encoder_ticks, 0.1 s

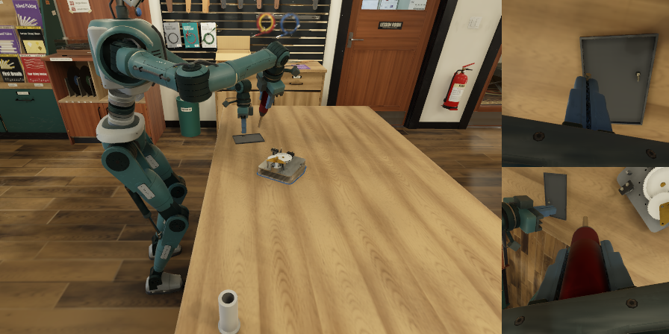R joints 80 56 -72 87 -70 83 13, 506 -236 285, 0 51 -86, 30 -82 -49, 36. L joints 54 14 -69 78 58 -87 39, 480 20 65, -1 -12 -99, 30 95 -12, 2. Torso joints 432. Base. Camera 204 -1240 605, 21 84 -50, 97 -23 1
2958,2680,1224,3038,1252,2992,2201,36,2661,2206,1268,2931,2705,1063,2490,2,432,0,0,2048

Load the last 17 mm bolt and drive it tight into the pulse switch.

2871,2713,1253,3097,1328,2890,2174,0,2627,2208,1328,2953,2703,1073,2664,0,432,0,0,2048
